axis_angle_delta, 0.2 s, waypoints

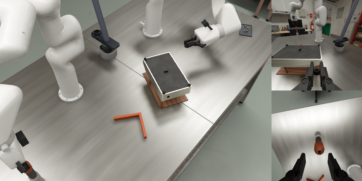R 340 -718 246, 0 0 -100, -99 16 0, 55. L 384 225 165, -45 -88 -16, -89 46 0, 14. Camera 857 -725 1065, -41 46 -79, 75 67 0

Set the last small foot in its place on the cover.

right position: 0.0 0.0 0.1; rotation: 0.84 -0.22 0.49 0.4
left position: -4.1 -6.2 -0.4; rotation: -0.52 0.35 -0.78 16.9; gripper: 0.8
